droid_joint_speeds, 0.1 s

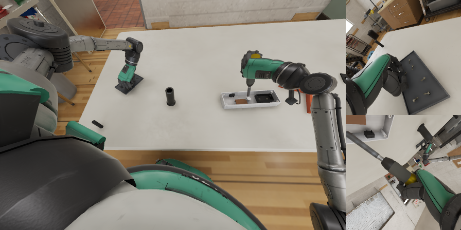R joints 30 24 -22 108 64 -48 -138, 602 -41 206, 94 33 -2, -31 85 -42, 0, tips 35 63 103, 20 36 70, 5 35 70, -9 31 65, -22 30 62. L joints 92 54 -116 62 -83 99 -8, 429 487 2, -3 1 -100, 97 -24 -4, 4, tips 18 -33 106, 19 -61 108, 6 -43 74, -9 -40 66, -21 -39 60. Torso joints 226. Base. Head 26 54. Camera 126 31 498, 41 25 -88, 43 -90 -6

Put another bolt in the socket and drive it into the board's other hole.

[0.10, 0.02, 0.01, 0.08, -0.04, -0.10, 0.16, 1.00, 0.000, 0.000, 0.000, 0.000, 0.000, 0.000, 0.000, 0.000, 0.000, 0.000, 0.000, 0.000, 0.000, 0.000, 0.000, 0.00, 0.00, 0.00, 0.01, 0.00, 0.00, 0.00, 0.96, 0.000, 0.000, 0.000, 0.000, 0.000, 0.000, 0.000, 0.000, 0.000, 0.000, 0.000, 0.000, 0.000, 0.000, 0.000, 0.000, 0.000, 0.000, 0.00, 0.00, 0.00]
